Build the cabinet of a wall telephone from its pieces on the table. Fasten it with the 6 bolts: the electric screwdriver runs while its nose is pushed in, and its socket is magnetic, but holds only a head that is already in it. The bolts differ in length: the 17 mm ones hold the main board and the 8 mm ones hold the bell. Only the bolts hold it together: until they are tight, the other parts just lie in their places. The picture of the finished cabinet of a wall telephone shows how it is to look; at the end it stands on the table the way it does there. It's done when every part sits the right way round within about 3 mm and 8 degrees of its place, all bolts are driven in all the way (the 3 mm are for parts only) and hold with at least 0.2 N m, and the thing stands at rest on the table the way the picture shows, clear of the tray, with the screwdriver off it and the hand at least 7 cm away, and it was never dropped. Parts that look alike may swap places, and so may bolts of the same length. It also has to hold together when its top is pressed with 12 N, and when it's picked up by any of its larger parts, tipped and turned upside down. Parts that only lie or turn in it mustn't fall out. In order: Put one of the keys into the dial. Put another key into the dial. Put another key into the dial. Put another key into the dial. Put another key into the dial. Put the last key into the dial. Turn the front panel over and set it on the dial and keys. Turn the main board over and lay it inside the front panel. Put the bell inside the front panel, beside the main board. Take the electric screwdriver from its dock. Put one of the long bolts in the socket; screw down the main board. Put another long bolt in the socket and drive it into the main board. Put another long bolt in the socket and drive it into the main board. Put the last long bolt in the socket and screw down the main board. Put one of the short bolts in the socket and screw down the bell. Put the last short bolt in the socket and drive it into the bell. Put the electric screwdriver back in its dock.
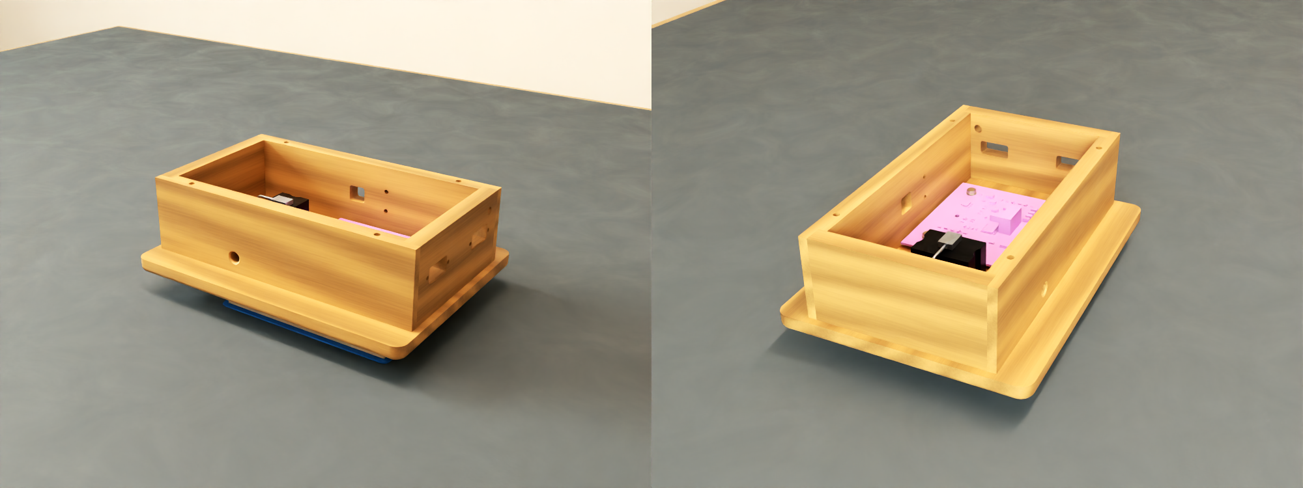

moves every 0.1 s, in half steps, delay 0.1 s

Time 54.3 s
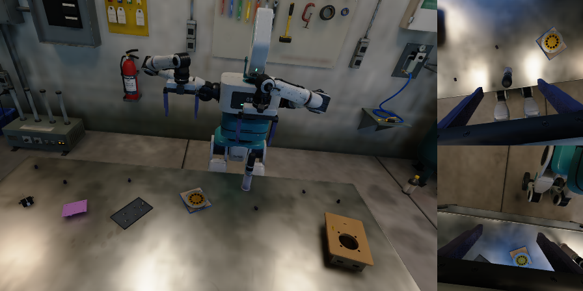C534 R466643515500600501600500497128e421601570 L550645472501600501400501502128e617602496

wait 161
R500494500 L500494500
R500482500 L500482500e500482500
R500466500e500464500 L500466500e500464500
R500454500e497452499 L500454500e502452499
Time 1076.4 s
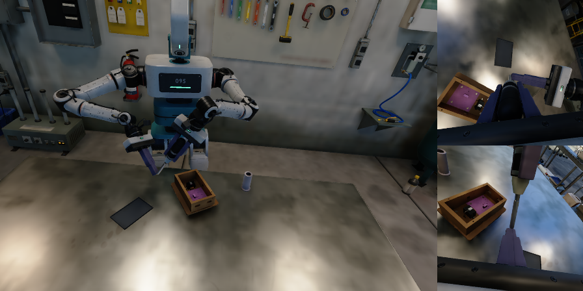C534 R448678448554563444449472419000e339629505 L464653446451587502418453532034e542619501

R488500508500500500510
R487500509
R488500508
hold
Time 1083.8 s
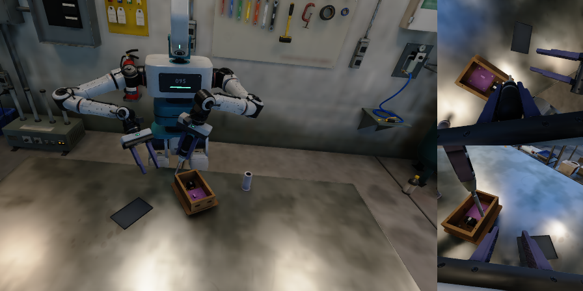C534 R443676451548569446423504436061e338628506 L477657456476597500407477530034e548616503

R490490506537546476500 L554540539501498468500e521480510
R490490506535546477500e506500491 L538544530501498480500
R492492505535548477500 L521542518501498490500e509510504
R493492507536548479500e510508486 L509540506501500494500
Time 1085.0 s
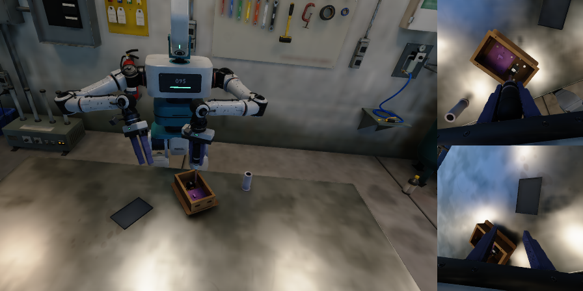C534 R437670455532586461436550559060e344629499 L490673465501600500404501528034e553616505

R493488507526556486500
R493490507526556488500
R492492505526558488500
R492492505524558489500
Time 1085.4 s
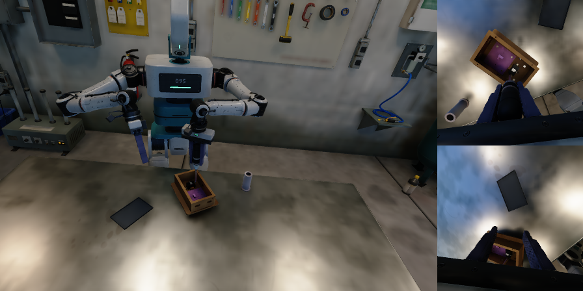C534 R436667456526590467473540587060e348630496 L490673465501600500404501528034e553616505

R492490505522558490500
R492490505522558490500
R489490505521560492500
R489490505521560492500e511492488
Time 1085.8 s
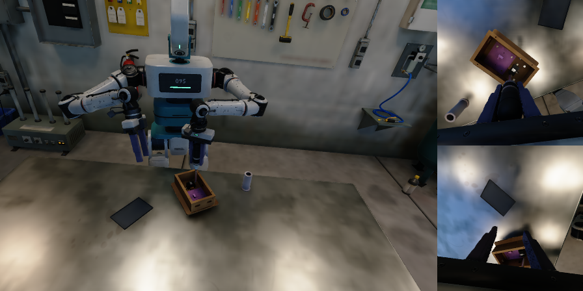C534 R434665457520594473517524596060e352630493 L490673465501600500404501528034e553616505

R489488505519560493500
R490488506519560493500e507480488
R491490508517558494500e502470492
R492492505516550495500e498466494 Le498506501
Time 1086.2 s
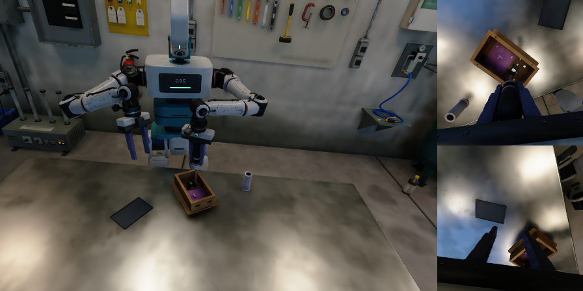C534 R431663458515597479560508580060e354627490 L490673465501600500404501528034e553616505

R493494504514540496500
R495496503508524497500
hold
R500498500500502500500
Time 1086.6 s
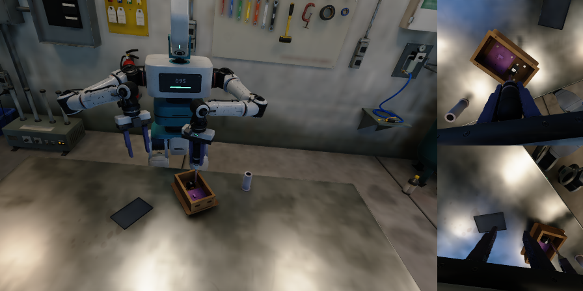C534 R430661459512598484581499559060e354623489 L490673465501600500404501528034e553617505

hold
hold
hold
hold
hold
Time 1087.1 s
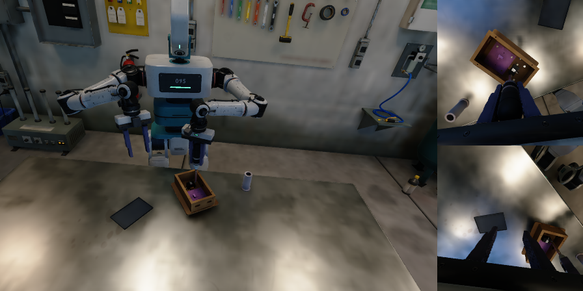C534 R430661459512598484581499558060e354623489 L490673465501600500404501528034e553617505

hold
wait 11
L502502499
L502506499
L502510499
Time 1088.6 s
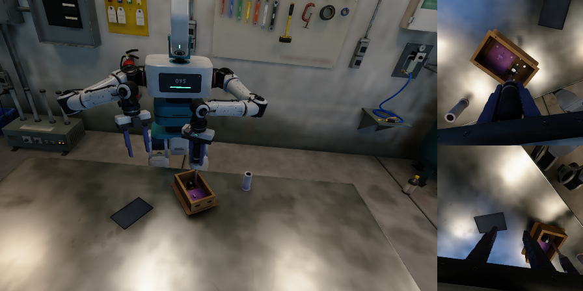C534 R430661459512598484581499558060e354623489 L490673465501600500404501528034e553617505

L500510500
L500510500
L497510499
L497510499
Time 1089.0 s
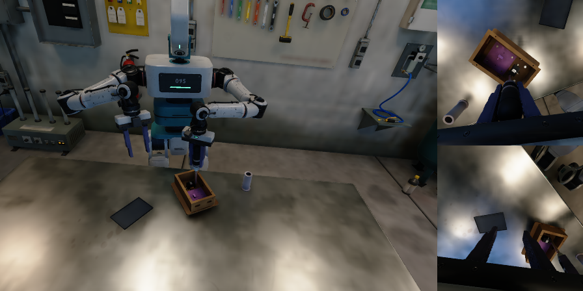C534 R430661459512598484581499558060e354623489 L490676465501600500404501528034e553619505

L498508501
L498502501
hold
hold
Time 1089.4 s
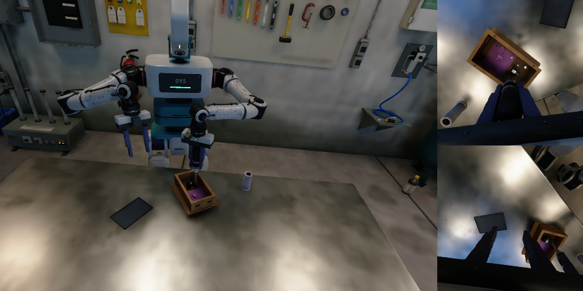C534 R430661459512598484581499558060e354623489 L490678465501600500404501528034e553619505

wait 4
L499500498
L497502499
L498502501
L500502500
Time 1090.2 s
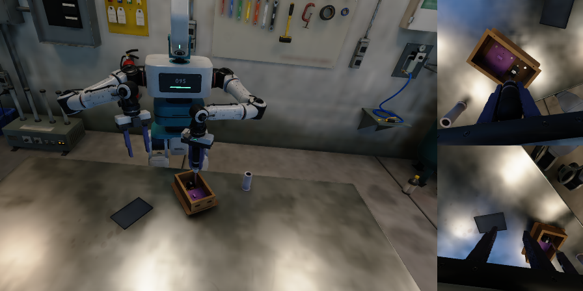C534 R430661459512598484581499558060e354623489 L489678465501600500404501528034e552620505

L500502500
L500502500
L500502500
L500502500
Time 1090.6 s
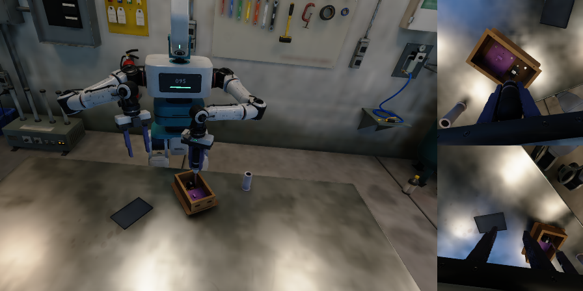C534 R430661459512598484581499558060e354623489 L489679465501600500404501528034e552620505

hold
hold
hold
hold
hold
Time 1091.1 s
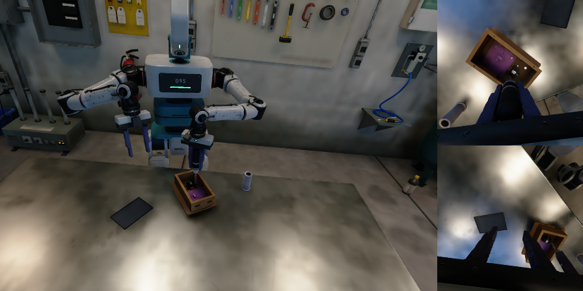C534 R430661459512598484581500558060e354623489 L490679465501600500404501528034e552620505

hold
hold
hold
hold
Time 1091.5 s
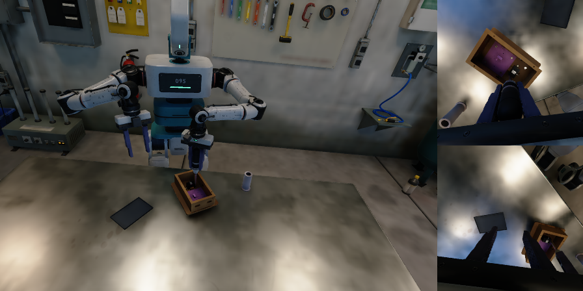C534 R430661459512598484581500558060e354623489 L489679465501600500404501528034e552620505

hold
hold
hold
hold
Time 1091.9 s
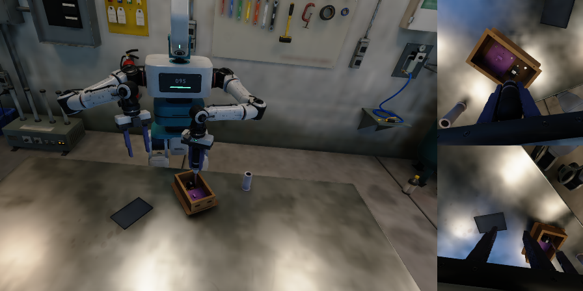C534 R430661459512598484581500558060e354623489 L490679465501600500404501528034e552620505

hold
hold
hold
hold
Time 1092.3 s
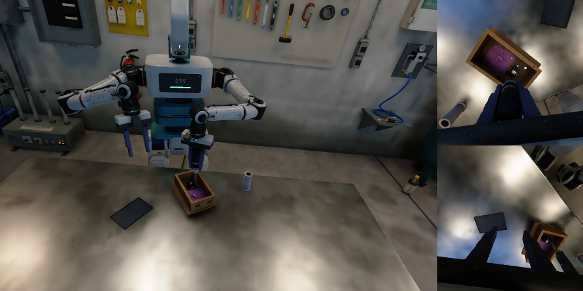C534 R430661459512598484581500558060e354623489 L490679465501600500404501528034e552620505

hold
hold
hold
hold
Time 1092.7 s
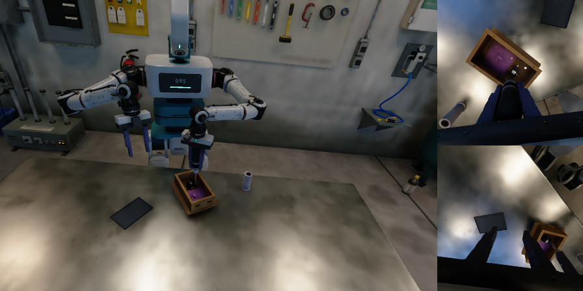C534 R430661459512598484581500558060e354623489 L490679465501600500404501528034e552620505

hold
hold
hold
hold
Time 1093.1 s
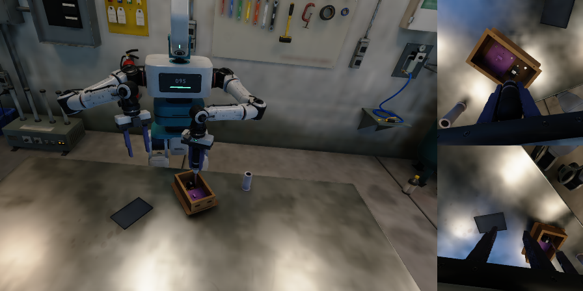C534 R430661459512598484581500558060e354623489 L490679465501600500404501528034e552620505

hold
hold
hold
hold
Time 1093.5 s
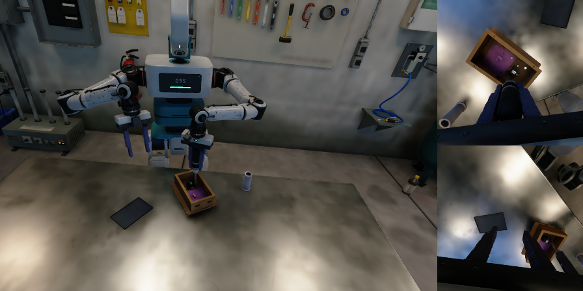C534 R430661459512598484581500558060e354623489 L490679465501600500404501528034e552620505

hold
hold
hold
hold
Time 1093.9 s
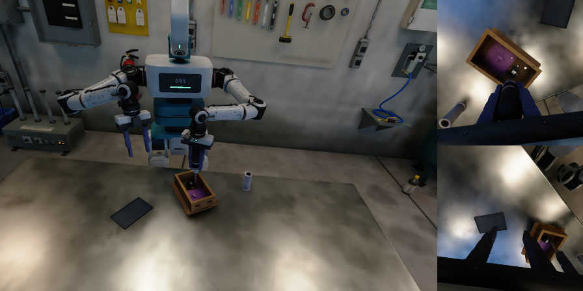C534 R430661459512598484581500558060e354623489 L490679465501600500404501528034e552620505

hold
hold
hold
hold
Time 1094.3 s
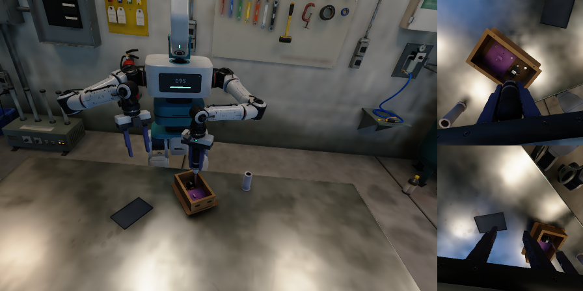C534 R430661459512598484581500558060e354623489 L490679465501600500404501528034e552620505

hold
hold
hold
hold
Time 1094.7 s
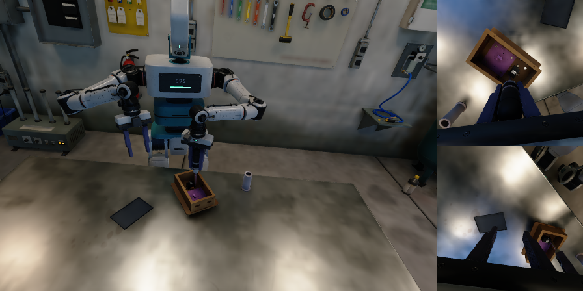C534 R430661459512598484581500558060e354623489 L490679465501600500404501528034e552620505

hold
hold
hold
hold
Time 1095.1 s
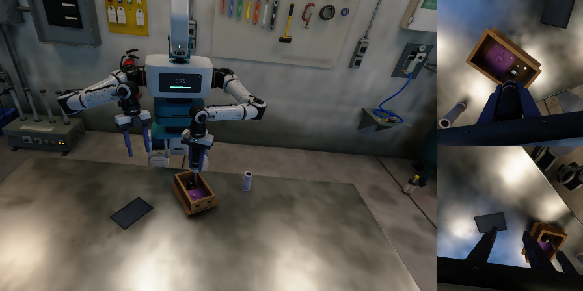C534 R430661459512598484581500558060e354623489 L490679465501600500404501528034e552620505

hold
hold
hold
hold
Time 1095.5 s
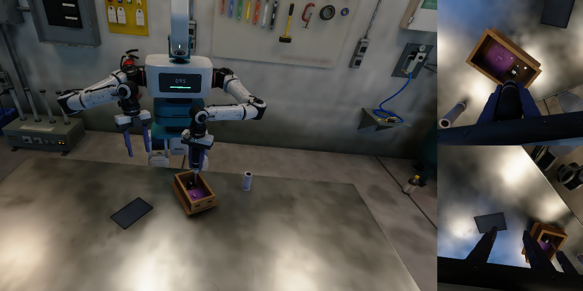C534 R430661459512598484581500558060e354623489 L490679465501600500404501528034e552620505

hold
hold
hold
hold
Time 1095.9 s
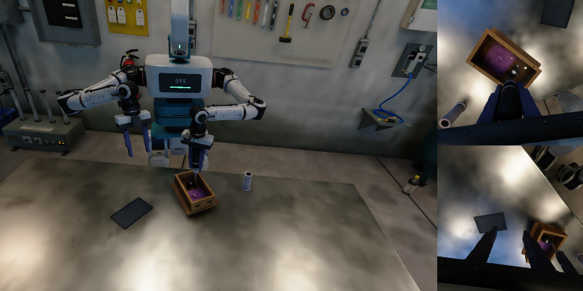C534 R430661459512598484581500558060e354623489 L490679465501600500404501528034e552620505

hold
hold
L499500498
L501500497
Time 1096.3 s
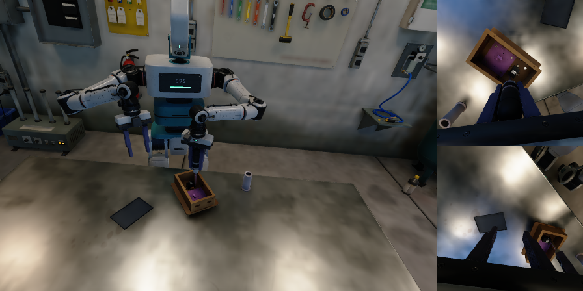C534 R430661459512598484581500558060e354623489 L490679465501600500404501528034e552620505

L501502494
L502502499
L499502506
L497502502
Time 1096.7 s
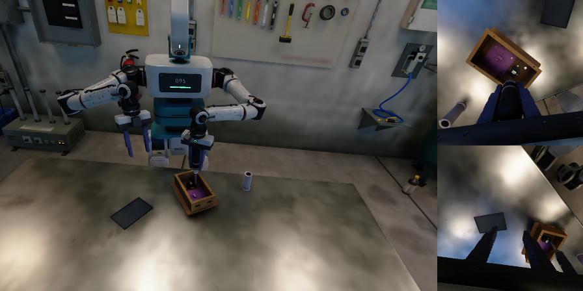C534 R430661459512598484581500558060e354623489 L490679464500600501404500528034e552620505

L496502498
L501502497
L506504501
L501504502
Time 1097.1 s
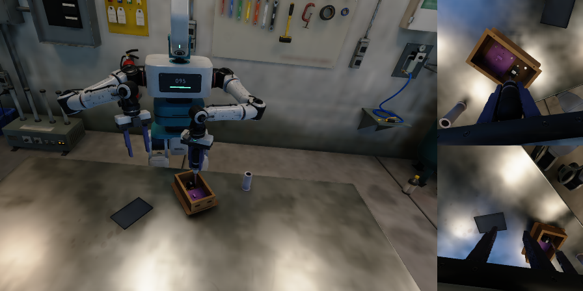C534 R430661459512598484581499558060e354623489 L489679464501600500404501528034e553620505

L494504502
hold
L497504499501500502500
L500504500
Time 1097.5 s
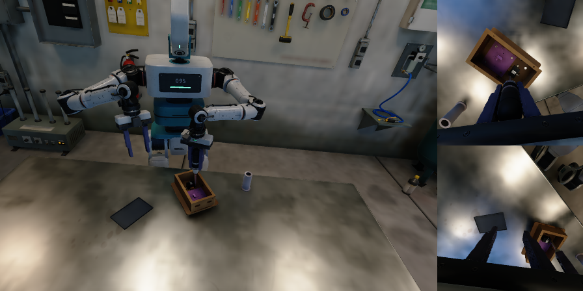C534 R430661459512598484581500558060e354623489 L489679465502600500404502528034e552620505

hold
hold
hold
hold
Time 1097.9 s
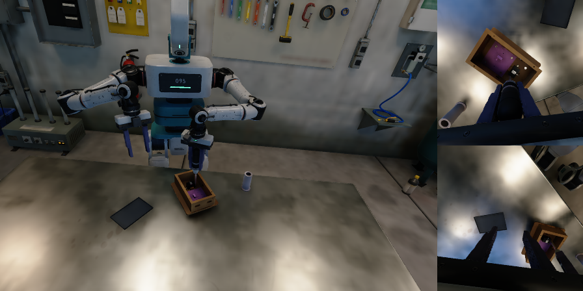C534 R430661459512598484581500558060e354623489 L489679465501600500404501528034e552620505

hold
hold
hold
hold
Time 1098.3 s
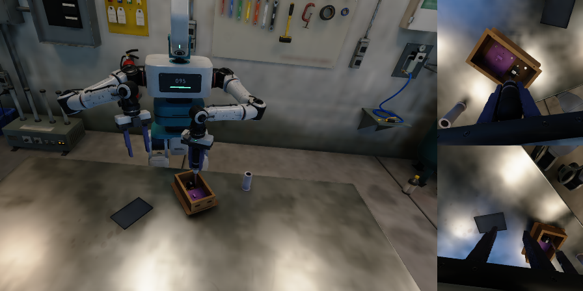C534 R430661459512598484581500558060e354623489 L489679465501600500404501528034e552620505

hold
hold
hold
hold
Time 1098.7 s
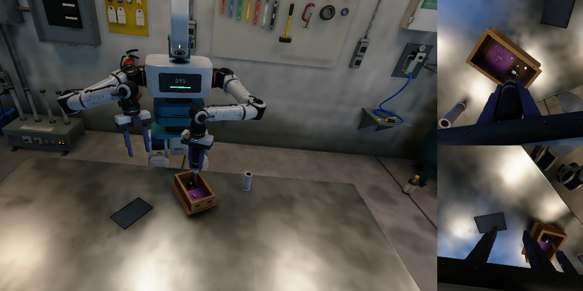C534 R430661459512598484581500558060e354623489 L489679465501600500404501528034e552620505

hold
L497508499
L497510499
L498510501
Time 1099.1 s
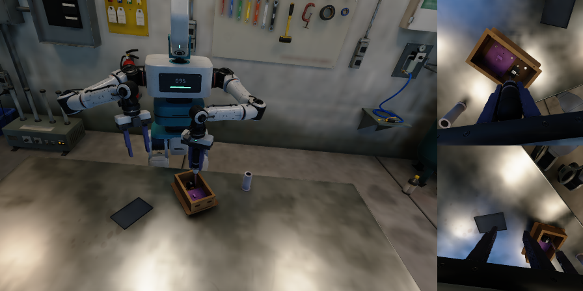C534 R430661459512598484581500558060e354623489 L489680465501600500404501528034e552620505

L498510501
L498512501
hold
hold
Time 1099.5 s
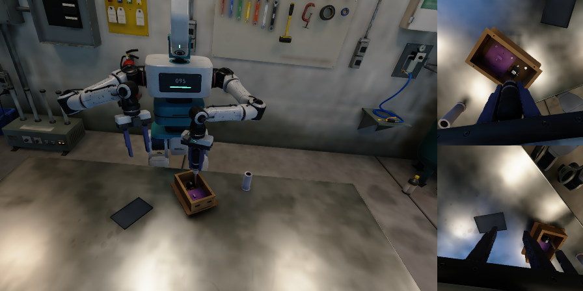C534 R430661459512598484581500558060e354623489 L489680465501600500404501528034e552621505

hold
hold
hold
Le498526504
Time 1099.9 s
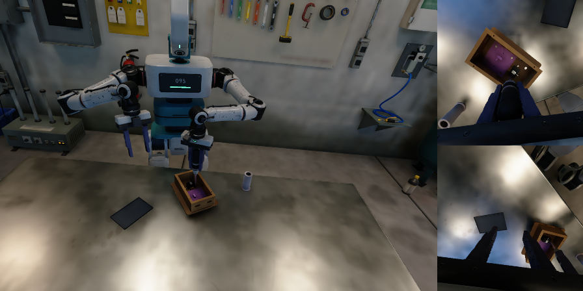C534 R430661459512598484581500558060e354623489 L489680465501600500404501528034e552621505

L498512501
hold
hold
hold
